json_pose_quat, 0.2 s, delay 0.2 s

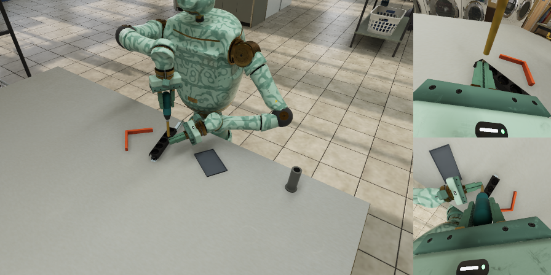R 482 107 271, 2 1 -100, 82 -57 1, 32. L 474 112 85, 78 -58 -23, -59 -81 0, 2. Base. Camera 1184 724 866, -66 -41 -63, -54 84 3
{"right": {"position": [0.482, 0.107, 0.271], "rotation": [0.002, 0.886, 0.464, 0.010], "gripper": 0.032}, "left": {"position": [0.474, 0.112, 0.085], "rotation": [0.192, 0.746, -0.245, 0.588], "gripper": 0.002}, "base": [0.000, 0.000, 0.000]}

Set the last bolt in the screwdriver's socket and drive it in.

{"right": {"position": [0.482, 0.107, 0.257], "gripper": 0.022}, "left": {"gripper": 0.000}}
